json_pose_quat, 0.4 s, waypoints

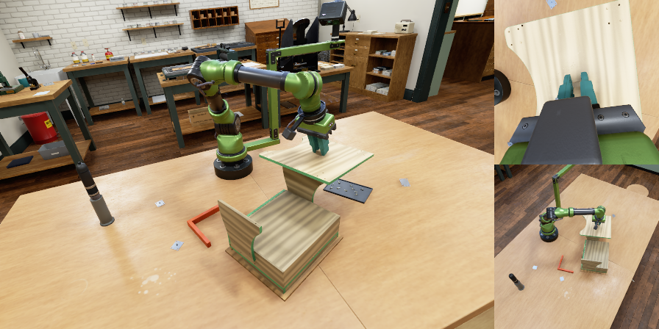R 385 172 991, -16 34 -93, 92 40 -1, 17. Camera 957 -238 1350, -83 26 -50, 35 93 -9
{"arm": {"position": [0.385, 0.172, 0.991], "rotation": [0.164, -0.538, -0.821, -0.102], "gripper": 0.017}}

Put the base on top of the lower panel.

{"arm": {"position": [0.462, 0.048, 1.004], "rotation": [0.204, -0.532, -0.811, -0.131], "gripper": 0.000}}
